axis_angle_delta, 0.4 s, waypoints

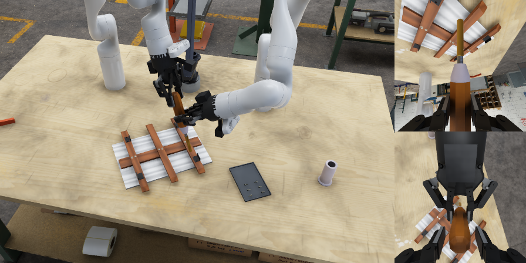R 434 60 305, 19 27 -94, 96 -23 13, 50. L 450 91 244, -14 -83 -54, 96 -24 13, 30. Camera 1254 307 1014, -69 -15 -71, -21 98 0

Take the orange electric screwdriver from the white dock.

right position: 0.2 0.4 -1.3; rotation: 0.78 -0.57 0.28 0.1
left position: 0.0 0.0 0.1; rotation: -0.99 -0.06 -0.09 0.1; gripper: 2.1
